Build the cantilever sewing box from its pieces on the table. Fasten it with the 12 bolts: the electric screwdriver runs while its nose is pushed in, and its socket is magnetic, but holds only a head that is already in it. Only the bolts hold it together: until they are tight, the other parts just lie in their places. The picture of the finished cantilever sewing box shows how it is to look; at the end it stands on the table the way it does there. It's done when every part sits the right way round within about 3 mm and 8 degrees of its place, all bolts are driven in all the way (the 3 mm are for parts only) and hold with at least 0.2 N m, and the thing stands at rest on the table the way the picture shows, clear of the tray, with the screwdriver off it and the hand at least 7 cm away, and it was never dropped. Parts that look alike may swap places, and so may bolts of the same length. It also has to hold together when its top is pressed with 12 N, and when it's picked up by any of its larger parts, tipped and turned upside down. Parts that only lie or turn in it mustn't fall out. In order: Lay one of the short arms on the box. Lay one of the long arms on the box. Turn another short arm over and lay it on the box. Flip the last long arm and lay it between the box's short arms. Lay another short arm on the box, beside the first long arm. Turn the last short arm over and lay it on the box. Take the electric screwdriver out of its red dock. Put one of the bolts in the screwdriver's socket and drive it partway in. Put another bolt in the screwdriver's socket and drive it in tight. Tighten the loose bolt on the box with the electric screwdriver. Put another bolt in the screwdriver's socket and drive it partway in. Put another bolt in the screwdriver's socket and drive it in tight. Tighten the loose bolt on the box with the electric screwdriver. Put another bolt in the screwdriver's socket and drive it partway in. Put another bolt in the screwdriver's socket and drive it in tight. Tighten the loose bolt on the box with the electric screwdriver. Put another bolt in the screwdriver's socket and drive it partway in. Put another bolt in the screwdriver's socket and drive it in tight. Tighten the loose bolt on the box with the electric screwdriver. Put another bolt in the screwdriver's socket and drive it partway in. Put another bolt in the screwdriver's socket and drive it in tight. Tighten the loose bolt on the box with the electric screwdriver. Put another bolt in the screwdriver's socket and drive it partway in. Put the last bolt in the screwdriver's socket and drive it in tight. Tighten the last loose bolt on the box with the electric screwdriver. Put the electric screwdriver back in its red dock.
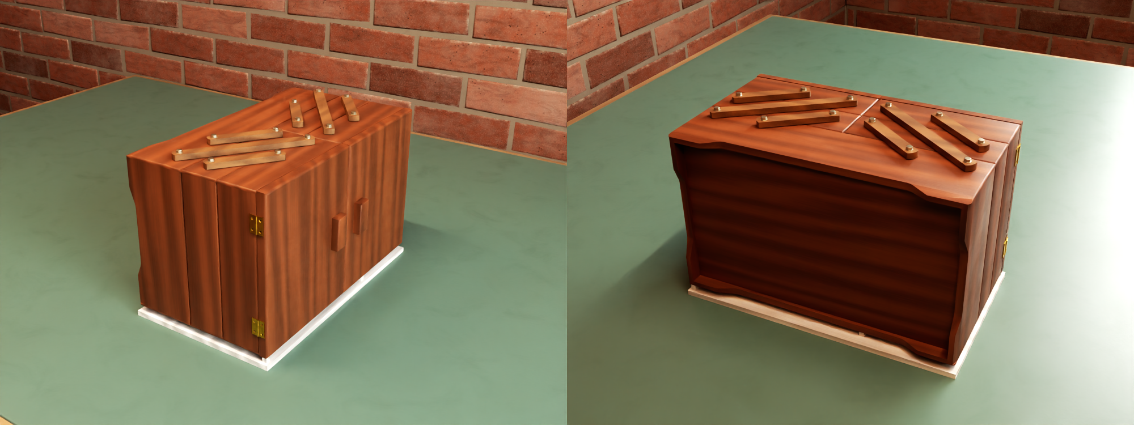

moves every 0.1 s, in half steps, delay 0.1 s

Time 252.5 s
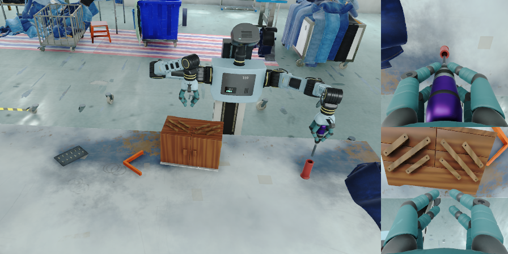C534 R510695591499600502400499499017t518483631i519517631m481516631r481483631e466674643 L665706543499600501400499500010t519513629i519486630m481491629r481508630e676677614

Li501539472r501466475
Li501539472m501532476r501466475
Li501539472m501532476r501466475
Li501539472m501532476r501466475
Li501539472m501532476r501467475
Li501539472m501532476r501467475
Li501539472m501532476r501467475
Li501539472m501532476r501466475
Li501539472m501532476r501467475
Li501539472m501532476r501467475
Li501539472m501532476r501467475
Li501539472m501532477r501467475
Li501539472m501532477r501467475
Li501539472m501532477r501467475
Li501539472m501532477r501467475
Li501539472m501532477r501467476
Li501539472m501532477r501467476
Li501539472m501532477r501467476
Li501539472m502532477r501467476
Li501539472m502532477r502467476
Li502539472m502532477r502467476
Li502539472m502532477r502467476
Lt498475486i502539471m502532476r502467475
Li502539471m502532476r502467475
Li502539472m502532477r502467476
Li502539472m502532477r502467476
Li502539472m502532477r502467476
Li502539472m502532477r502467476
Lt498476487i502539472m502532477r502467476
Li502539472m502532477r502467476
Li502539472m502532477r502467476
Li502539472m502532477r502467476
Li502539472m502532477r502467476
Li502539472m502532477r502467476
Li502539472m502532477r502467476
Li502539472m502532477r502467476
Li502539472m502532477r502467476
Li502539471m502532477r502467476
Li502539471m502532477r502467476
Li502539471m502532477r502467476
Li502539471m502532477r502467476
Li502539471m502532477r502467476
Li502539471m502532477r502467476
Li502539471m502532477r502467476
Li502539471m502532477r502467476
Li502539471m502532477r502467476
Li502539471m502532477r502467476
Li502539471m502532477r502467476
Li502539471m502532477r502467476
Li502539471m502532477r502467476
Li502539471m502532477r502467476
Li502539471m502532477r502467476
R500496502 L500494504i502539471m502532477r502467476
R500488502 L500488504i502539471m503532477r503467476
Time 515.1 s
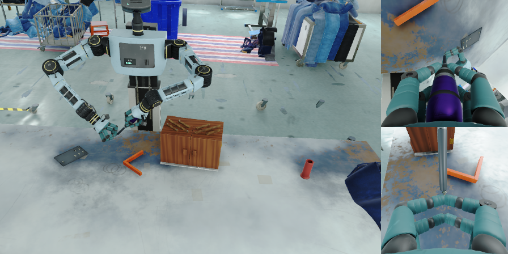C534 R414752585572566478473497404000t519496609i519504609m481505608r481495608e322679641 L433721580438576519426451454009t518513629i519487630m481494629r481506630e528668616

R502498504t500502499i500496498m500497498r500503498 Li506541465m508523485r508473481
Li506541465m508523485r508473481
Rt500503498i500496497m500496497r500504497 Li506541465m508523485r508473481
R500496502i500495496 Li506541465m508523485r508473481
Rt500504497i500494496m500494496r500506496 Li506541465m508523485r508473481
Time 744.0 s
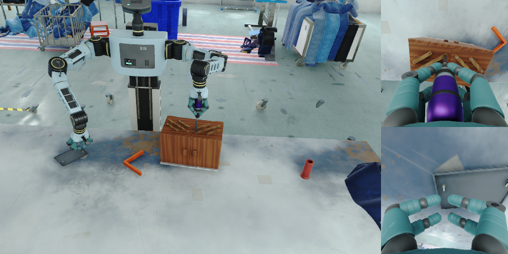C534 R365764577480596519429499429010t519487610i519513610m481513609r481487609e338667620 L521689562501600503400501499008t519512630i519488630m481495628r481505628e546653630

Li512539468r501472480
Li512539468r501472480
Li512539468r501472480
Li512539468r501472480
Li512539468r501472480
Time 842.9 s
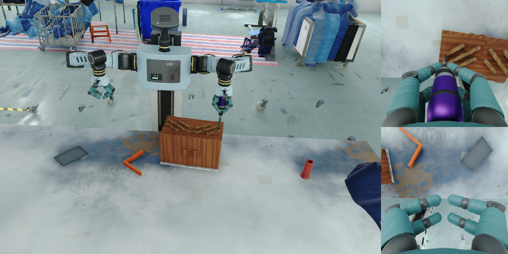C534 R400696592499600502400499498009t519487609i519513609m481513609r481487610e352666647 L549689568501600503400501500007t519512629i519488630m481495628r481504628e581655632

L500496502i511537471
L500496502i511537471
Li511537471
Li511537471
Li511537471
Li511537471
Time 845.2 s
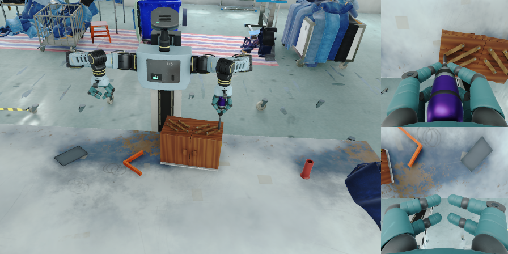C534 R400696592499600502400499498009t519487609i519513609m481513609r481487610e352666647 L549689568501600503400501500007t519511629i519488630m481495628r481504628e581655633

Li511537471
Li511537471
Li511537471
Li511537471
Li511537471
Li511537471
Li511537471
Li511537471
Li511537471
Li511537471
Li511537471
Li511537471
L502504502i511537471
L502506502i511537470
L502510502i511537470
L502512502i511537470
L502512502i511537471
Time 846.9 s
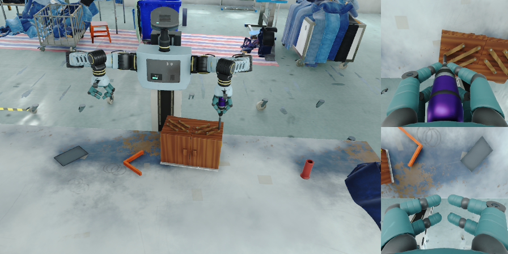C534 R400696592499600502400499498009t519487609i519513609m481513609r481487610e352666647 L549689568501600503400501500007t519511629i519488630m481495628r481504628e582655633

L502512502i511537471
L502512502i511537470
L502512502i511537470
Li511537470
L502512502i511537470
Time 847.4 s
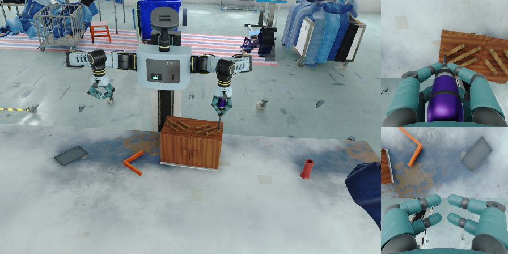C534 R399696592499600502400499498009t519487609i519513609m481513609r481487610e352666647 L549690568501600502400501500007t519511629i519488630m481495628r481504628e582655633

Li511537470
Li511537470
L502512502i512537470
L502514500i512537470
Li512537470
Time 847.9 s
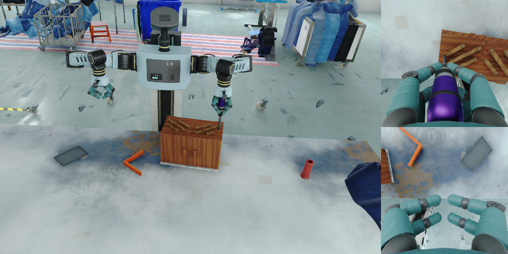C534 R399696592499600502400499498009t519487609i519513609m481513609r481487610e352666647 L549690568501600502400501500007t519511629i519488630m481495628r481504628e582656633

Li512537470
L504514502i512537470
Li512537470
L504514502i512537470
Li512537470
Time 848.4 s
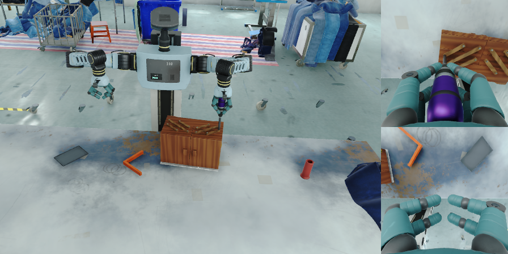C534 R399696592499600502400499498009t519487609i519513609m481513609r481487610e352666647 L549690568501600502400501500007t519511629i519488630m481495628r481504628e582656633

Li512537470
Li512537470
Li512537470
Li512537470
Li512537470
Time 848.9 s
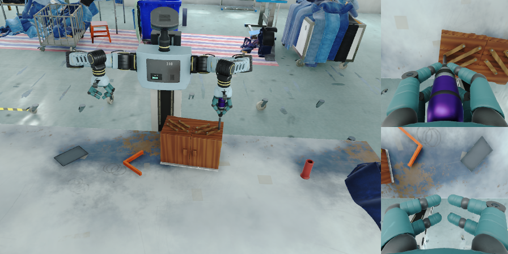C534 R399696592499600502400499498009t519487609i519513609m481513609r481487610e352666647 L549690568501600502400501500007t519511629i519488630m481495628r481504628e582656633

Li512537470
Li512537470
Li512537470
Li512538470
Li512538470
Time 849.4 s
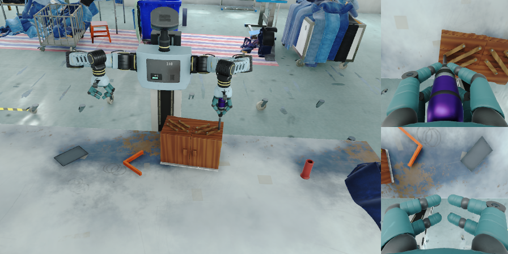C534 R399696592499600502400499498009t519487609i519513609m481513609r481487610e352666647 L549691568501600502400501500007t519511629i519488630m481495628r481504628e582656633

Li512537470
Li512537470
Li512537470
Li512538470
Li512538470
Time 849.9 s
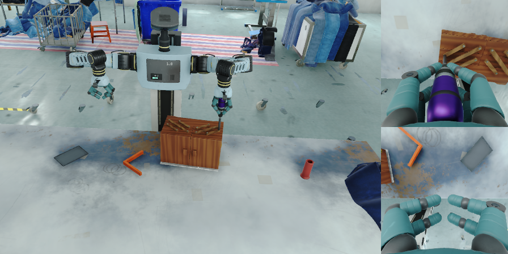C534 R399696592499600502400499498009t519487609i519513609m481513609r481487610e352666647 L549691568501600502400501500007t519511629i519488630m481495628r481504628e582656633

Li512538470
Li512537470
Li512537470
Li512538470
Li512538470
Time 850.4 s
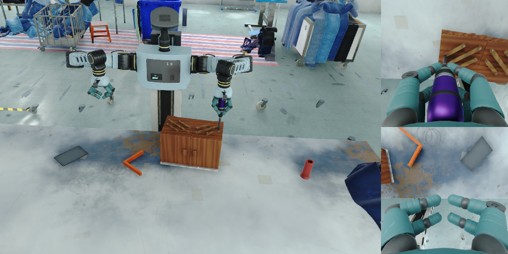C534 R399696592499600502400499498009t519487609i519513609m481513609r481487610e352666647 L549691568501600502400501500007t519511629i519488630m481495628r481504628e582656633

Li512538470
Li512538470
L502508502i512538470
Li512538470
Li512538468m500526481
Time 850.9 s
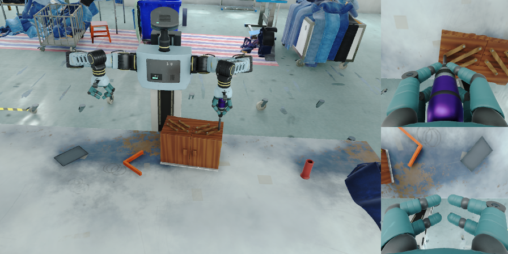C534 R399696592499600502400499498009t519487609i519513609m481513609r481487610e352666647 L549691568501600502400501500006t519511629i519488630m481496628r481505628e582656633

Lt497477486i512538470m500528478
Li512538470
Li512538470
Lt497476485i512538469m500526481
Li512538469
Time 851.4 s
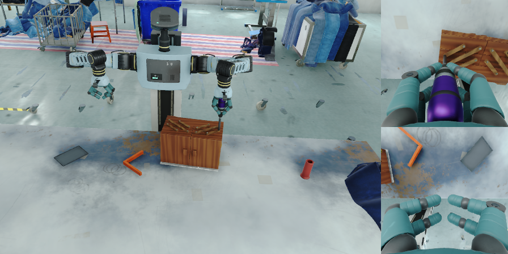C534 R399696592499600502400499498009t519487609i519513609m481513609r481487610e352666647 L549691568501600502400501500006t519511629i519488630m481495628r481505628e582656633

Li512538469
Li512538469
Li512538469
Li512538469
Li512538469
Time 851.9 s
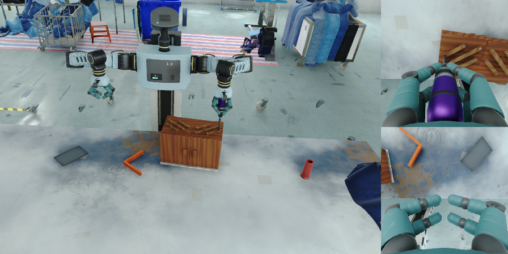C534 R399696592499600502400499498009t519487609i519513609m481513609r481487610e352666647 L549691568501600502400501500006t519511629i519488630m481495628r481505628e582656633

Li512538469
Li512538469
Li512538469
Li512538469
Li512538469
Li512538469
L502500502i512538469
L502478502i512538469
L494454498i512538468m500527480r500471478
L475434488i512538468
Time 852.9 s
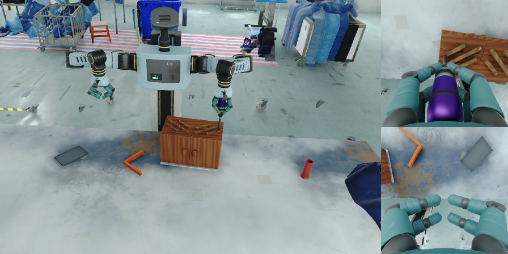C534 R400696592499600502400499498009t519487609i519513609m481513609r481487610e352666647 L549689568501600503400501500006t519511629i519488630m481495628r481505628e581655632

L448430478i512538468
L422452470i512538468
L416484467i512538468
L436512475i512538468
L465526485i512538468
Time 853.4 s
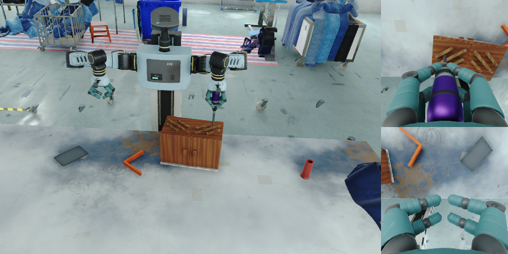C534 R399696592499600502400499498009t519487609i519513609m481513609r481487610e352666647 L537680562501600504400501500006t519511629i519488630m481495628r481505628e570650624

Li512538468
L498510502i512538468
Li512538468
Li512538468r500470478
Li512538468
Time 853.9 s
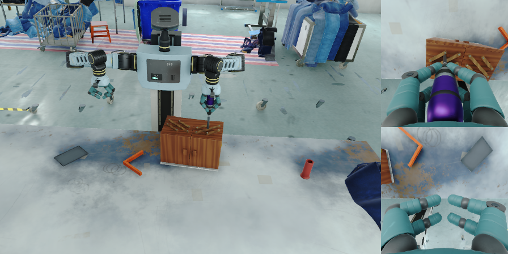C534 R400695592499600502400499498009t519487609i519513609m481513609r481487610e352666647 L534684561501600503400501500006t519511629i519489630m481495628r481505628e569651623

Li512538468
Li512538468
Li512538468
Li512538468
Li512538468
Li512538468
Li512538468
Li512538468
Li512538468
Li512538468
Li512538468m501527479
Li512538468m501527479
Li512538468m501527479
Li512538468m501527479
Li512538468m501527479
Li512538468m501527479
Li512538468m501527479
Li512538468m501527479
L500502500i512538468m501527479
L500512496i512538468m501527479
L500518496i512538468m501527479
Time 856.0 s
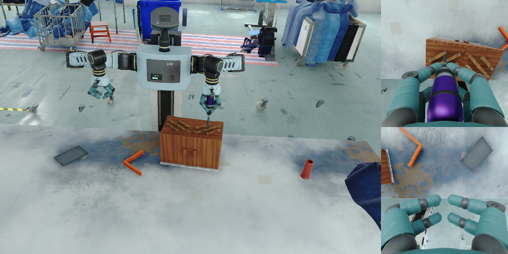C534 R400696592499600502400499498009t519487609i519513609m481513609r481487610e352666647 L534684561501600503400501500006t519511629i519488630m481495628r481505628e569651623

L500518496i512538468m501527479
L500512500i512538468m501527479
Li512538468m501527479
Li512538468m501527479
Li512538468m501527479
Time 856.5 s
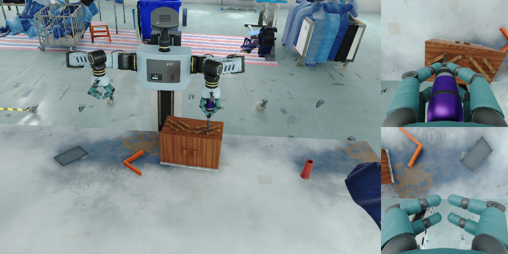C534 R400696592499600502400499498009t519487609i519513609m481513609r481487610e352666647 L534688560501600503400501500006t519511629i519489630m481495628r481505628e570653623

Li512538468m501527479
Li512538468m501527479
Li512538468m501527479
Li512538468m501527479
Li512538468m501527479
Li512538468m501527479
Li512538468m501527479
Li512538468m501527479
L500498502i512538468m501527479
L500500502i512538468m501527479
L500502504i513538468m501527479r501470477
L500504504i513538468m501527479r501470477
L502504504i513538468m501527479r501470477
L502504502i513538468m501527479r501470477
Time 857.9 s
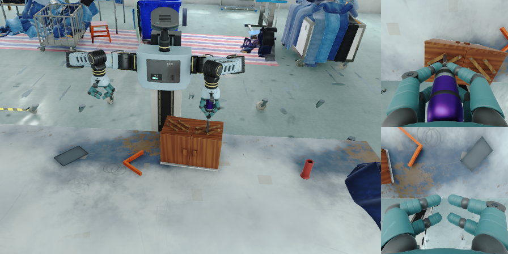C534 R400696592499600502400499498009t519487609i519513609m481513609r481487610e352666647 L534688560501600503400501500006t519511629i519489630m481495628r481505628e570653623

L502504502i513538468m501527479r501470477
L500498502i513538468m501527479r501470477
Li513538468m501527479r501470477
Li513538468m501527479r501470477
Lt497477485i513538468m501527479r501470477
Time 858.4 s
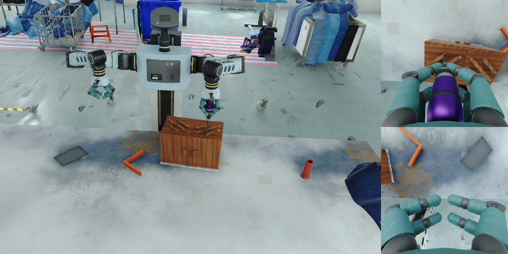C534 R400696592499600502400499498009t519487609i519513609m481513609r481487610e352666647 L534689560501600503400501500006t519511629i519489630m481495628r481505628e570653622

Li513538468m501527479r501470477
L502496504i513538468m501527479r501470477
Li513538468m501527479r501470477
Li513538468m501528479r501470477
Li513538468m501528479r501470477
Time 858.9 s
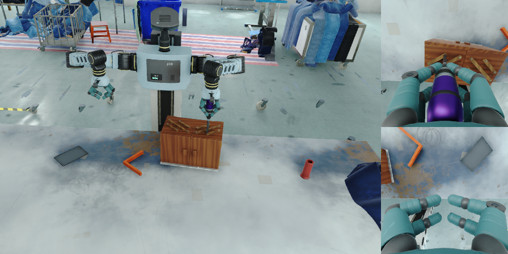C534 R400696592499600502400499498009t519487609i519513609m481513609r481487610e352666647 L534689560501600503400501500006t519511629i519489630m481495628r481505628e570653623

Li513538468m501528479r501470477
Li513538468m501528479r501470477
L500498502i513538468m501528479r501470477
Li513538468m501528479r501470477
Li513538468m501528479r501470477
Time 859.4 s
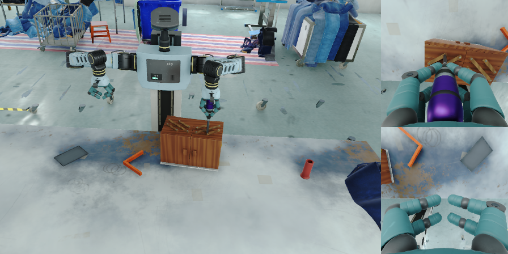C534 R400696592499600502400499498009t519487609i519513609m481513609r481487610e352666647 L534689560501600503400501500006t519511629i519489630m481495628r481505628e570653623

Li513538468m501528479r501470477
L500500504i513538468m501528479r501470477
L500504502i513538468m501528479r501470477
L500506502i513538468m501528479r501470477
L500506504i513538468m501528479r501470477
L500508504i513538468m501528479r501470477
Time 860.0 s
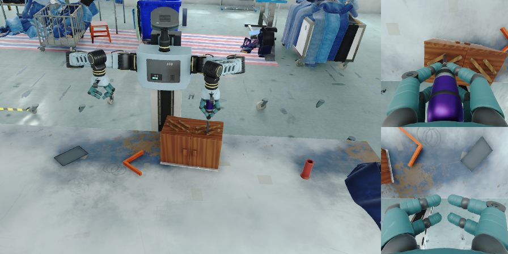C534 R400696592499600502400499498009t519487609i519513609m481513609r481487610e352666647 L534689560501600503400501500006t519511629i519489630m481495628r481505628e570653623

L502510502t497477486i513538468m501528479r501470477
L502512502i513538468m501528479r501470477
L502512502i513538469m501528479r501470477
Li513538469m501528479r501470477
Li513538468m501528479r501470477
